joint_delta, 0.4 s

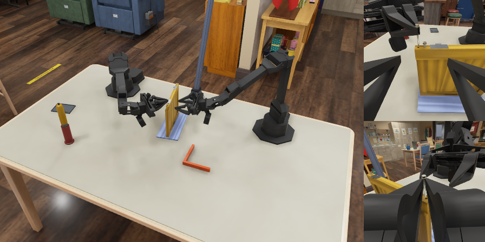R joints 36 45 55 83 101 79, 352 -10 989, -75 66 -8, 66 75 -1, 2. L joints 46 2 121 113 33 50, 324 45 967, 21 -94 -28, -98 -19 -7, 64. Camera 1441 582 1843, -71 -33 -62, -43 90 0

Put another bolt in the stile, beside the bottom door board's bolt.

R500500499496496502498 L500500500500500500499
